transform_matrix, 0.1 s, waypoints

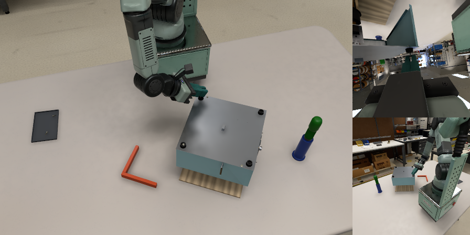R 311 18 230, -12 83 -55, -99 -15 0, 5. Camera 1046 -285 1085, -60 17 -78, 27 96 0
matrix: 0.080 -0.989 -0.123 0.311 -0.545 -0.146 0.826 0.018 -0.835 0.001 -0.551 0.230; gripper: 0.005

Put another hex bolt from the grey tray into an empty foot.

matrix: 0.080 -0.989 -0.123 0.312 -0.545 -0.146 0.826 0.019 -0.835 0.001 -0.550 0.228; gripper: 0.000
